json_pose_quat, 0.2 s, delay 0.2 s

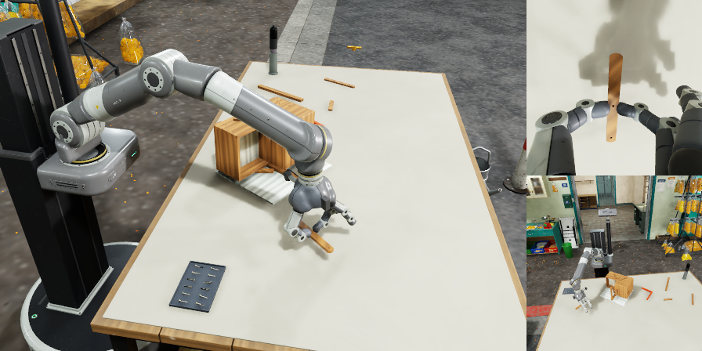R 780 -124 53, 7 7 -99, 68 73 10, 9, tips 0 -19 158, 30 108 169, 0 14 160, -30 108 169. Base. Camera 883 -1075 855, -20 81 -55, 97 24 0
{"arm": {"position": [0.780, -0.124, 0.053], "rotation": [0.019, 0.367, 0.929, 0.047], "gripper": 0.009, "thumb": [0.000, -0.019, 0.158], "index": [0.030, 0.108, 0.169], "middle": [0.000, 0.014, 0.160], "ring": [-0.030, 0.108, 0.169]}, "base": [0.000, 0.000, 0.000]}

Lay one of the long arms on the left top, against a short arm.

{"arm": {"position": [0.766, -0.091, 0.077], "rotation": [0.016, 0.492, 0.870, 0.032], "gripper": 0.000, "thumb": [0.000, -0.016, 0.157], "middle": [0.000, 0.011, 0.159]}}
